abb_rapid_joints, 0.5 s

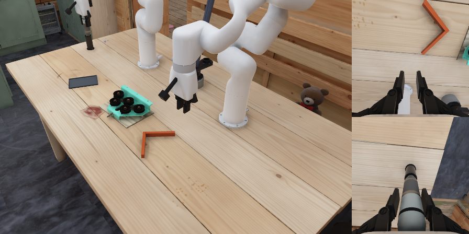R joints -8 -5 -59 129 -5 54 -68, 227 -735 176, -1 0 -100, 9 -100 0, 45. L joints 12 -39 -6 157 -4 62 14, 329 305 190, -1 0 -100, 9 -100 0, 24. Camera 890 962 810, -49 -61 -62, -78 62 0
T_ROB_R: MoveAbsJ [-7.9,-4.8,-58.7,128.8,-5.4,53.6,-68.4], vmax, fine, tool0;
T_ROB_R: g_MoveTo 45.2;
T_ROB_L: MoveAbsJ [11.5,-39.3,-5.9,156.9,-4.1,62.5,14.1], vmax, fine, tool0;
T_ROB_L: g_MoveTo 24.5;

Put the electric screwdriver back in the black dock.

T_ROB_R: MoveAbsJ [-8.0,-5.2,-58.7,128.3,-5.7,54.5,-68.2], vmax, fine, tool0;
T_ROB_R: g_MoveTo 62.0;
